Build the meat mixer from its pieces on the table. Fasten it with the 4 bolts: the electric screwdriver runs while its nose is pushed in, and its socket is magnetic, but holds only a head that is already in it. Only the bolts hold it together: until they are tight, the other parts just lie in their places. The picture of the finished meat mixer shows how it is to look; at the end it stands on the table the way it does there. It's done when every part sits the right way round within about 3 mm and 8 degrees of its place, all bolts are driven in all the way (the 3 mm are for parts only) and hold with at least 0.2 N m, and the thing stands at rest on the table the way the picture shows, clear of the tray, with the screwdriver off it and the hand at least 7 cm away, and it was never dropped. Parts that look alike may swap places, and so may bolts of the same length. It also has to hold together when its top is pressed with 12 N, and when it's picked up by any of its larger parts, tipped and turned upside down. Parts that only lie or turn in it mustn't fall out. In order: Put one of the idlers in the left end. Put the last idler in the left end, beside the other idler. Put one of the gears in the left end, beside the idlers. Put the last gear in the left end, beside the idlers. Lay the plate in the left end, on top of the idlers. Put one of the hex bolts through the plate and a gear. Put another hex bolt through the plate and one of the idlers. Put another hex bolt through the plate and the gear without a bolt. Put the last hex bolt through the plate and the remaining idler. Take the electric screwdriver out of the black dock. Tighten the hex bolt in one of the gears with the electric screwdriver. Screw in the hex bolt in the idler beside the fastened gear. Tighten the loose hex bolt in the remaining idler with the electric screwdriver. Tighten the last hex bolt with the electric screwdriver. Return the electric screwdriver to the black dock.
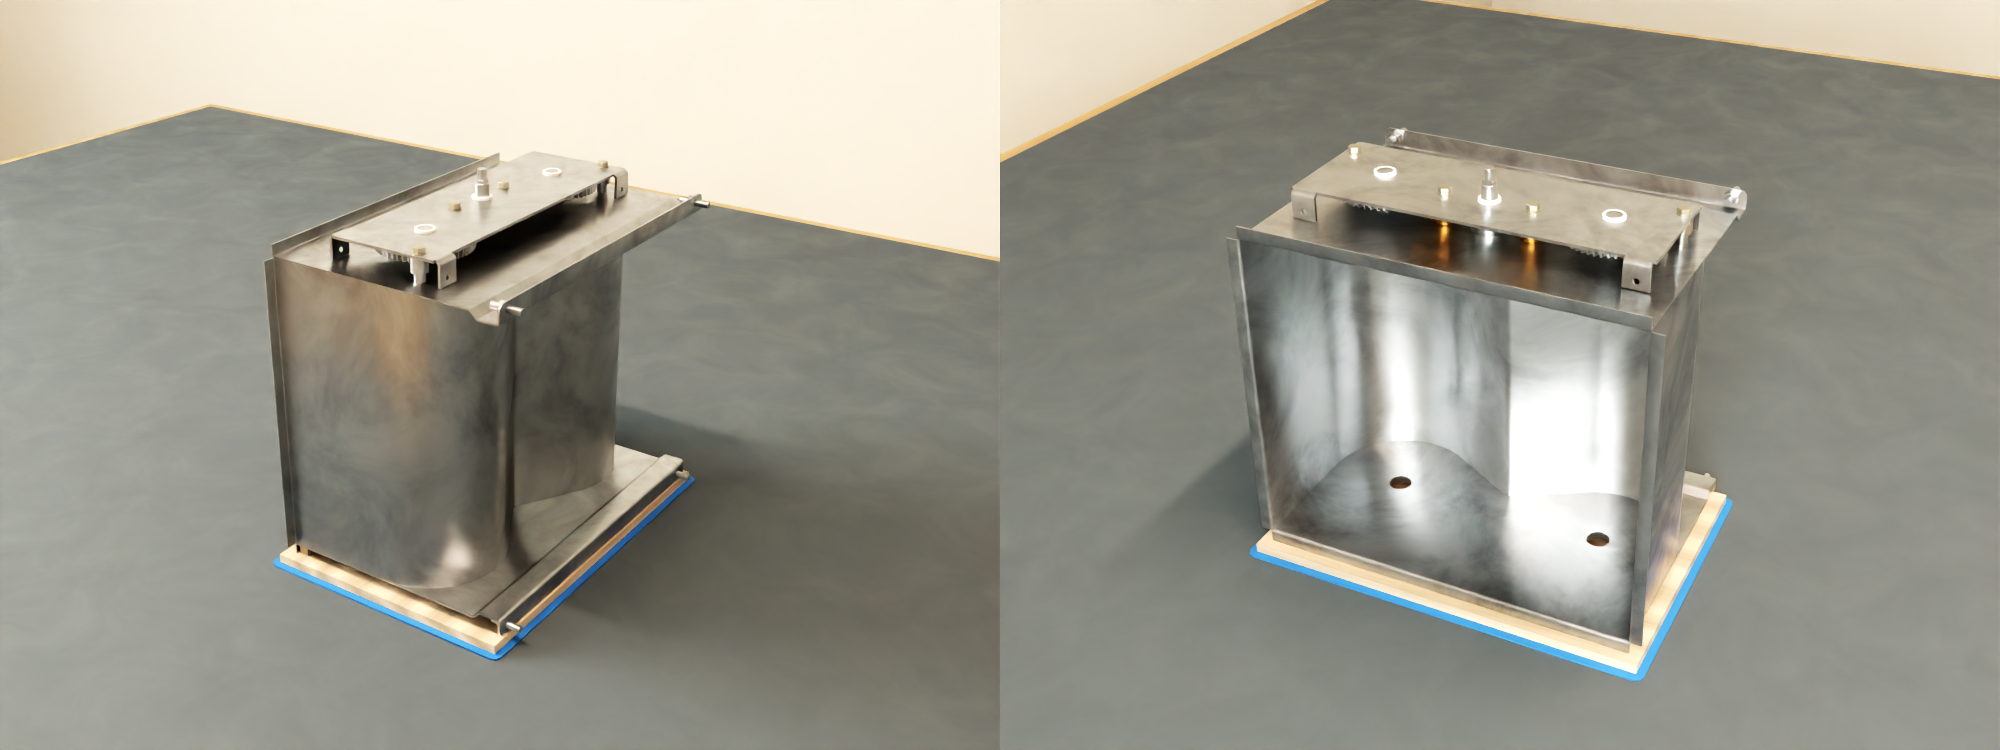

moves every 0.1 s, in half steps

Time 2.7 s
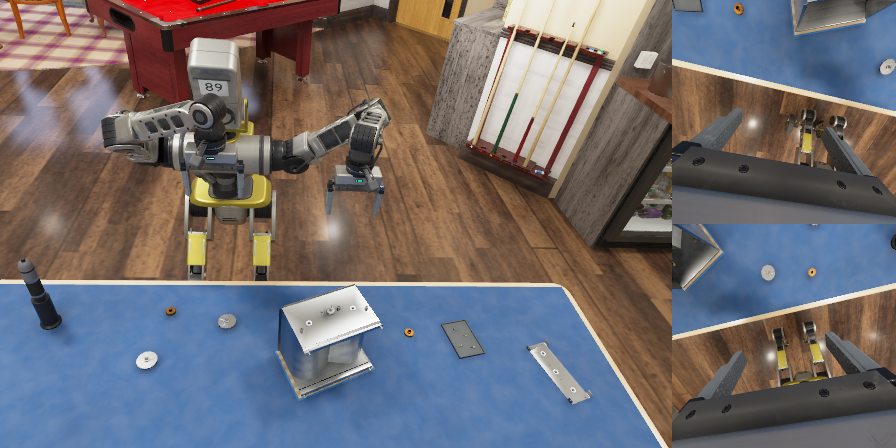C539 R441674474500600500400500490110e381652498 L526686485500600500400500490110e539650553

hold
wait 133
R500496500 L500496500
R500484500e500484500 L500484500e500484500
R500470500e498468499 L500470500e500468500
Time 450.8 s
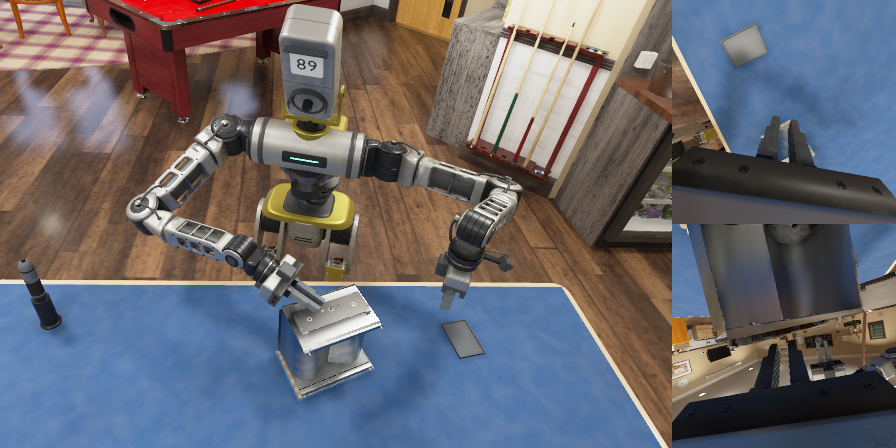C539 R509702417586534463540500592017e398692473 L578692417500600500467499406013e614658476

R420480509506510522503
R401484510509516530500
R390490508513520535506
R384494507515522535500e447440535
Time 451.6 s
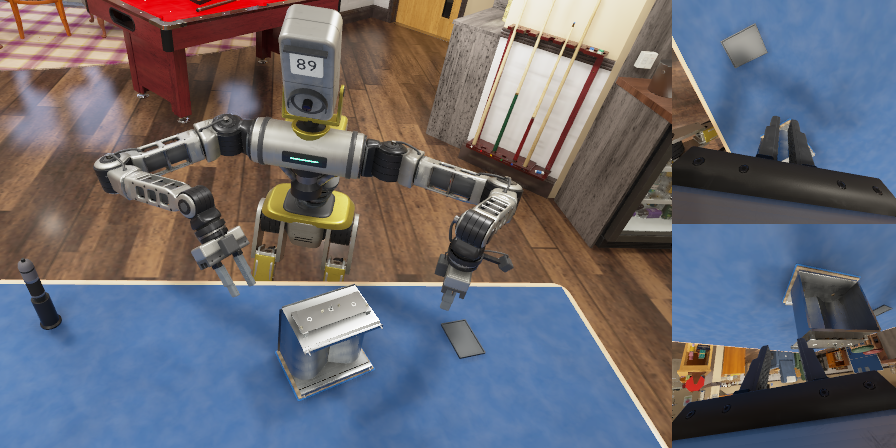C539 R464697421550572453563507577037e378672487 L578692417500600500467500406013e614658476

R383496509518526526505
R383496509519528524500
R383496509519528524500
R383494509518528521500e482474533
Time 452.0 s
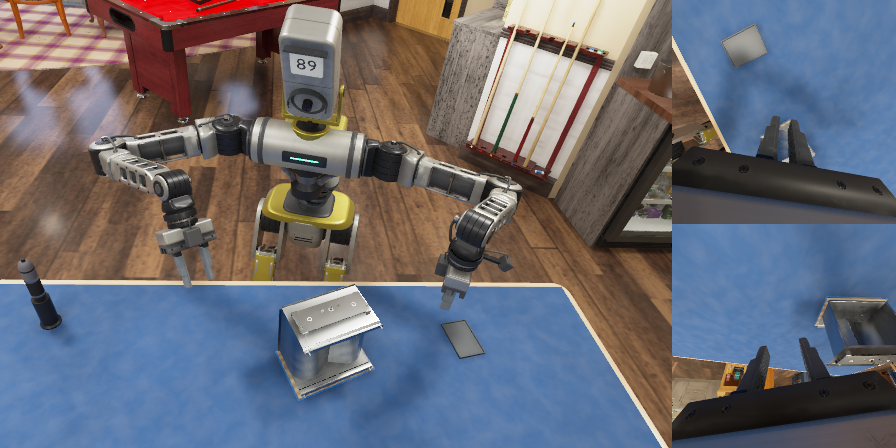C539 R439696423527585456576510565042e373666495 L578692417500600500467500406013e614658476

R383494509519530520500 Le500494500
R385494510518532517500
R387496511517532514505
R386498513519530511500
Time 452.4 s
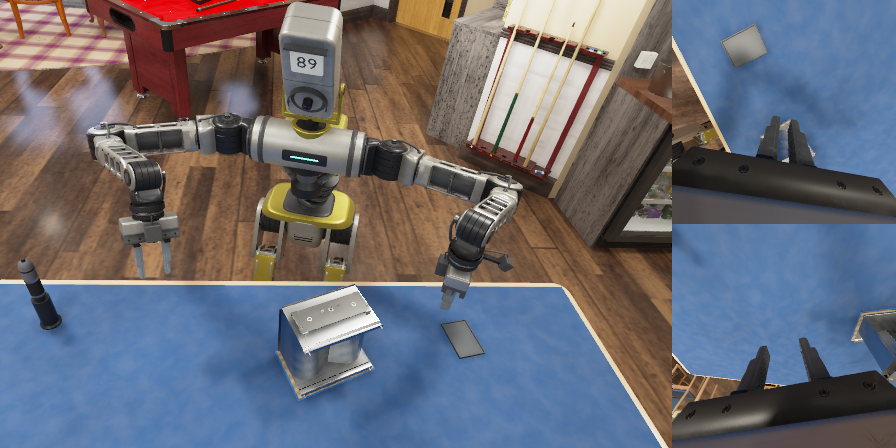C539 R415695425507593463587512547046e370662502 L578692417500600500467500406013e614657476

R386492513518530508500
R388492514518532508497
R388494514517532507500
R390496513517532502500
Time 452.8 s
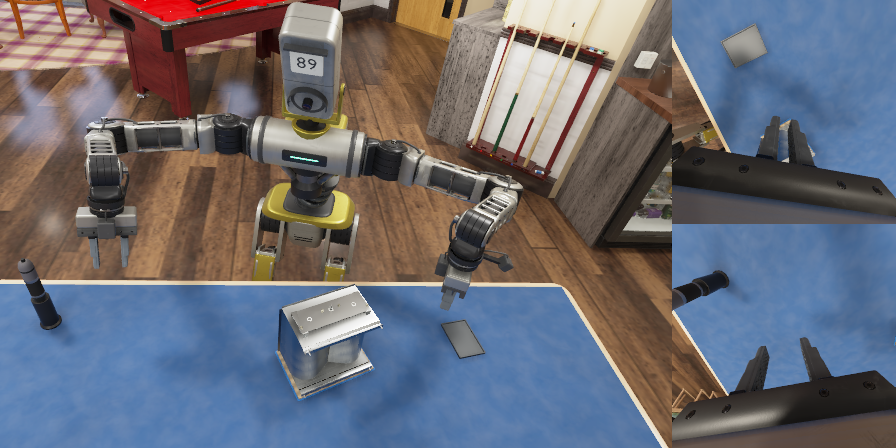C539 R390693428495597476595511528044e368661506 L578692417500600500467500406013e614657476

R390496513516532500500
R391498511515532497500
R392498509515532497500
R392498509515532494500
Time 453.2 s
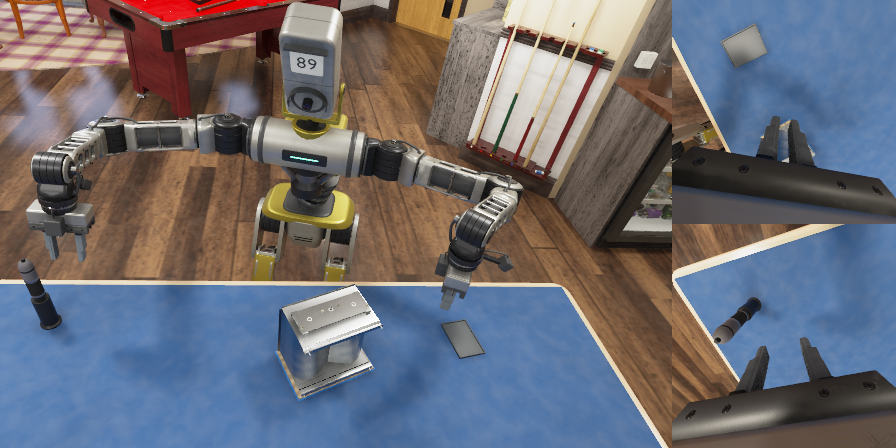C539 R367693431494599489600507506044e368660505 L578692417500600500467499406013e614657476

R397498509513530493500
R407502508511526492500
R422504505508520493500
R445506504505514496500
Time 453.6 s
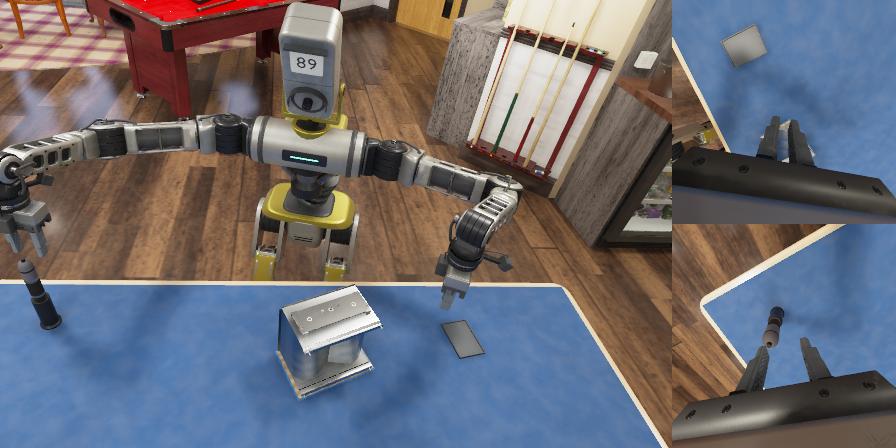C539 R347693433499600499599500487044e371658498 L578692417500600500467499406013e614657476

R467504502503508499500
hold
R496500498500500500500
hold
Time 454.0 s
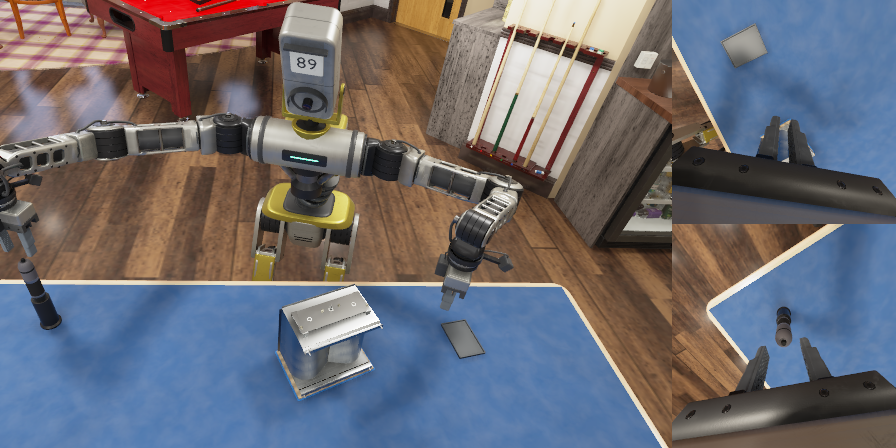C539 R343694433500600500599500483044e372658496 L578692417500600500467500406013e614657476

hold
hold
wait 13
R500504500
R498514499
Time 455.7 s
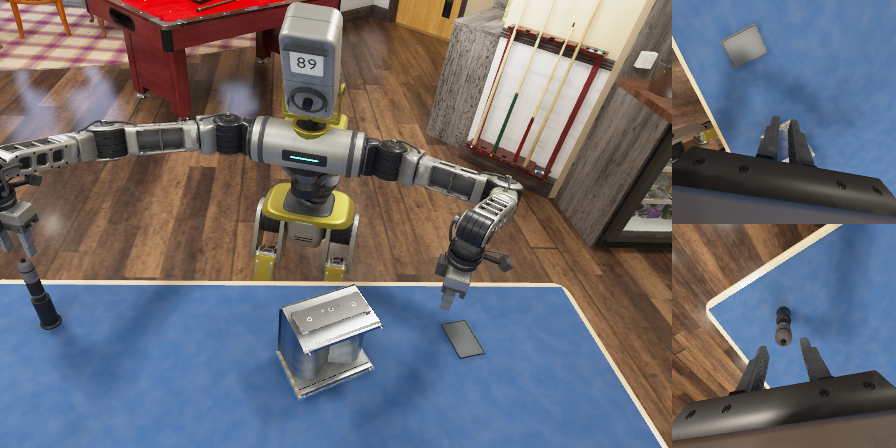C539 R343694433500600500599499484044e372658496 L578692417500600500467500406013e614657476

R497530496
R497550496
R499564497
R500572500
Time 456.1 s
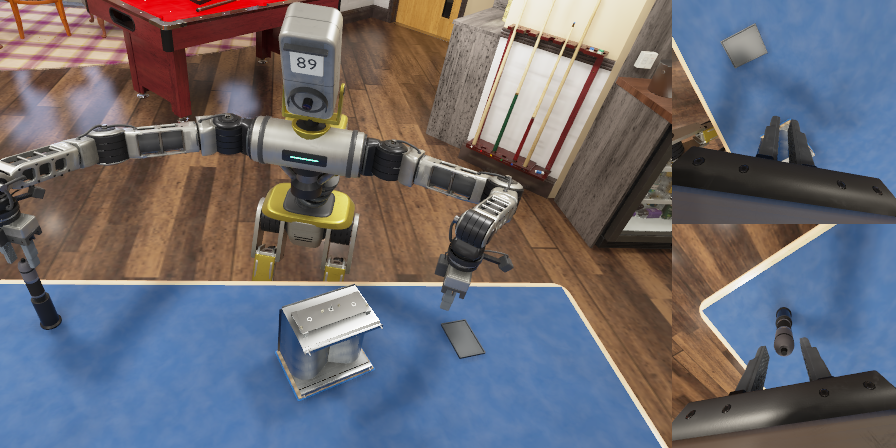C539 R342704432500600500599500484044e372661497 L578692417500600500467500406013e614657476

R500570500
R499562502
R500544500
R500526500
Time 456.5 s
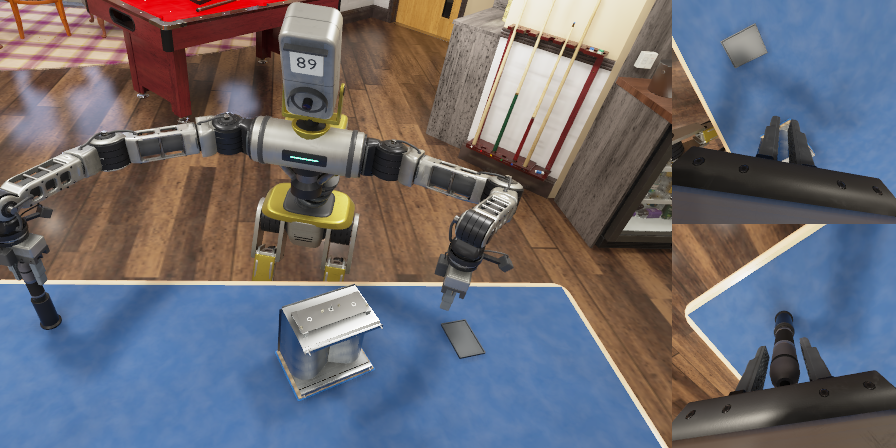C539 R342716433500600500599500483044e371666498 L578692417500600500467500406013e614657476

R500512500
hold
hold
R500500500500500500460
